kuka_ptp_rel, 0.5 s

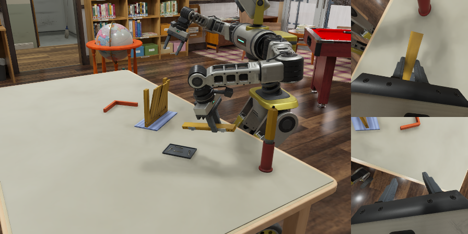R joints 84 82 -62 130 -95 90 -14, 390 -319 257, 42 0 -91, 79 -50 37, 66. L joints 93 77 -99 93 -76 103 -25, 339 423 131, -38 -12 -92, 60 72 -34, 25. Torso joints 361. Base. Camera 653 1447 613, -15 -91 -39, -99 16 0

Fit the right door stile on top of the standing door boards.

R: PTP_REL {A1 -1.00, A2 -0.01, A3 1.24, A4 0.08, A5 0.03, A6 0.24, A7 0.00}
L: PTP_REL {A1 0.11, A2 -9.92, A3 0.96, A4 4.09, A5 13.76, A6 0.16, A7 -17.18}
L: GRIP(0.0)
